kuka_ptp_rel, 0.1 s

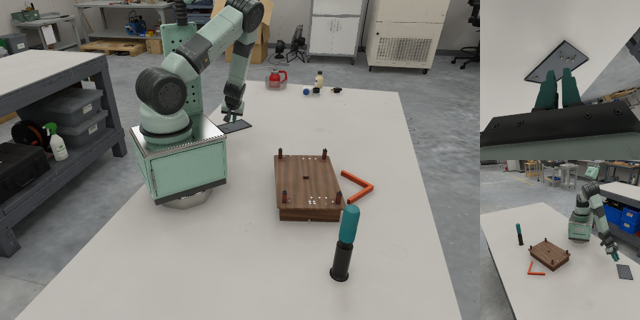R joints -100 56 25 120 -20 -15 -15, -322 346 77, -53 16 -83, -50 -85 15, 13. Camera 920 -245 697, -76 39 -52, 46 89 -2

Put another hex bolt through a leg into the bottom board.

PTP_REL {A1 -1.28, A2 1.01, A3 -0.43, A4 -1.58, A5 -2.22, A6 -0.28, A7 -2.36}
